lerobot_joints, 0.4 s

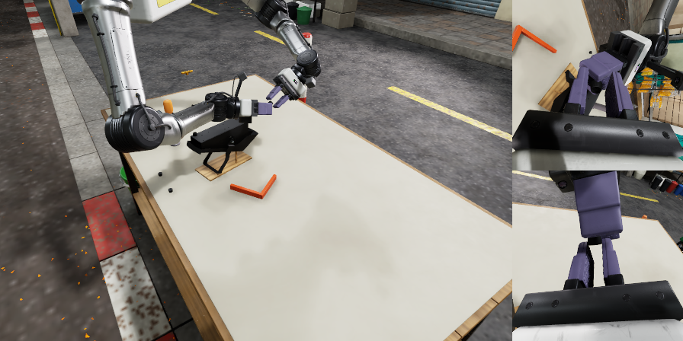R joints 15 30 -78 107 -63 -45 66, 373 -10 299, 86 48 -18, 50 -74 44, 15. L joints 51 26 -85 83 120 -65 -35, 394 5 324, -56 -66 -50, -66 -1 75, 26. Torso joints 637. Base. Camera 541 -976 788, -16 78 -61, 98 21 0
{"right_j1.pos": 14.8, "right_j2.pos": 30.3, "right_j3.pos": -77.7, "right_j4.pos": 107.3, "right_j5.pos": -63.4, "right_j6.pos": -45.5, "right_j7.pos": 66.2, "right_grip.pos": 16, "left_j1.pos": 51.4, "left_j2.pos": 26.5, "left_j3.pos": -85.4, "left_j4.pos": 83.1, "left_j5.pos": 120.4, "left_j6.pos": -64.7, "left_j7.pos": -34.6, "left_grip.pos": 27, "t1.pos": 636.7, "forward.pos": 0.0, "left.pos": 0.0, "turn_left.pos": 0.0}

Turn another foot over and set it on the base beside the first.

{"right_j1.pos": 14.8, "right_j2.pos": 30.3, "right_j3.pos": -77.7, "right_j4.pos": 107.3, "right_j5.pos": -63.3, "right_j6.pos": -45.5, "right_j7.pos": 66.2, "right_grip.pos": 0, "left_j1.pos": 51.3, "left_j2.pos": 26.3, "left_j3.pos": -85.4, "left_j4.pos": 83.2, "left_j5.pos": 120.3, "left_j6.pos": -64.5, "left_j7.pos": -34.5, "left_grip.pos": 0, "t1.pos": 636.7, "forward.pos": 0.0, "left.pos": 0.0, "turn_left.pos": 0.0}
